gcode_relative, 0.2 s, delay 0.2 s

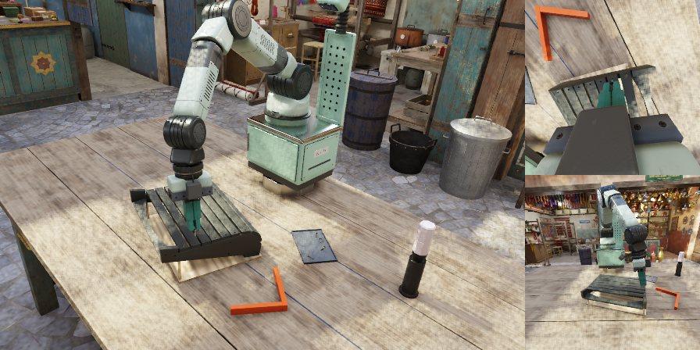R 541 172 154, 7 18 -98, 94 -34 0, 5. Camera 998 838 713, -63 -62 -47, -71 70 5

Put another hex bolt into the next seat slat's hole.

G91 G1 X0.6 Y-0.8 Z-4.4 A0.0 B0.0 C0.0 S5.7
